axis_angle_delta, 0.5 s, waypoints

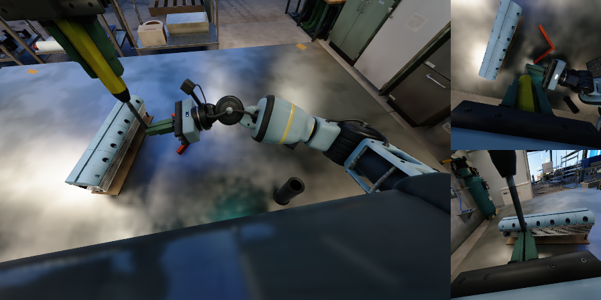R 487 136 895, 1 99 -17, 100 -1 0, 2. L 491 149 1060, 0 -1 -100, 0 -100 1, 30. Base. Camera 209 -11 1205, 51 -9 -85, -17 -99 0

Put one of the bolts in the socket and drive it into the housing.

right position: 0.0 0.0 0.2; rotation: 0.97 -0.14 0.19 0.6; gripper: 0.0
left position: 0.1 0.0 0.4; rotation: 0.75 0.45 -0.49 0.2; gripper: 0.0
